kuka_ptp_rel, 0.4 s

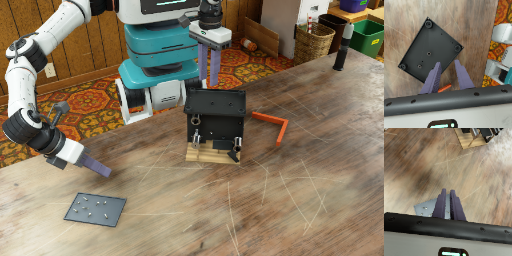R joints 69 48 -65 51 -73 95 -124, 533 -339 115, -10 55 -83, 84 50 23, 11. L joints 101 20 -87 106 100 -93 15, 390 28 239, 3 -2 -100, -95 -32 -2, 37. Torso joints 349. Base. Camera 1245 -359 798, -73 28 -63, 37 93 -1

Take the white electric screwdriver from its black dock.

R: PTP_REL {A1 2.13, A2 -1.94, A3 -5.90, A4 2.18, A5 -12.97, A6 -5.57, A7 0.62}
L: PTP_REL {A1 0.91, A2 14.01, A3 -0.11, A4 2.89, A5 -1.68, A6 -0.14, A7 -6.11}
L: GRIP(72.2)
SET_torso({t1 -1.2})
